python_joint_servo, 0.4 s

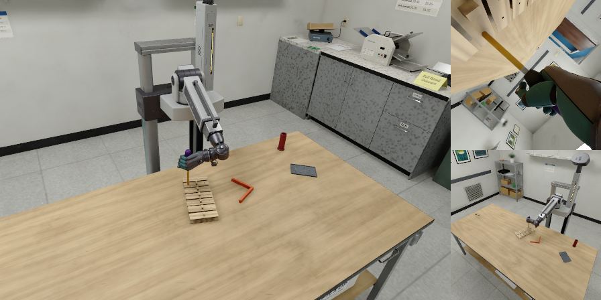R joints 6 68 51 -74 -97 19, 435 -248 919, -82 -55 -11, 57 -80 -19, 0, tips 36 64 102, 19 32 74, 5 29 74, -8 26 69, -21 28 68. Torso joints 675. Base. Camera 1591 -749 1815, -69 47 -55, 53 85 6
arm.servo_j([0.105, 1.186, 0.051, -1.294, -1.698, 0.340])
arm.gripper.move(0.000)
arm.move_thumb(0.036, 0.064, 0.102)
arm.move_index(0.019, 0.032, 0.074)
arm.move_middle(0.005, 0.029, 0.074)
arm.move_ring(-0.008, 0.026, 0.069)
arm.move_little(-0.021, 0.028, 0.068)
torso.move(0.675)
base.move(0.000, 0.000, 0.000)

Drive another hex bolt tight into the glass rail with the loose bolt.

arm.servo_j([0.104, 1.180, 0.053, -1.299, -1.703, 0.338])
arm.move_thumb(0.034, 0.066, 0.101)
arm.move_index(0.021, 0.031, 0.070)
arm.move_ring(-0.009, 0.027, 0.063)
arm.move_little(-0.018, 0.028, 0.052)
